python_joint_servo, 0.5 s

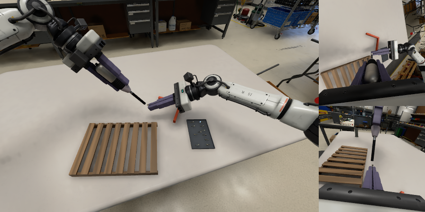R joints 68 32 -83 79 -50 45 -72, 521 44 98, 0 88 -48, 100 0 0, 2. L joints 90 49 -79 87 -62 79 38, 512 148 227, 0 -59 -81, 0 -81 59, 36. Torso joints 310. Base. Head 1 48. Camera 149 2 517, 67 2 -74, 2 -100 0
right.servo_j([1.182, 0.551, -1.452, 1.373, -0.868, 0.779, -1.259])
right.gripper.move(0.002)
left.servo_j([1.579, 0.861, -1.386, 1.520, -1.082, 1.373, 0.660])
left.gripper.move(0.036)
torso.move(0.310)
base.move(0.000, 0.000, 0.000)
head.move(0.023, 0.838)

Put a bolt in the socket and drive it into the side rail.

right.servo_j([1.209, 0.548, -1.459, 1.402, -0.879, 0.771, -1.217])
right.gripper.move(0.000)
left.servo_j([1.581, 0.862, -1.385, 1.521, -1.081, 1.374, 0.662])
left.gripper.move(0.026)
base.move(0.000, 0.000, 0.001)
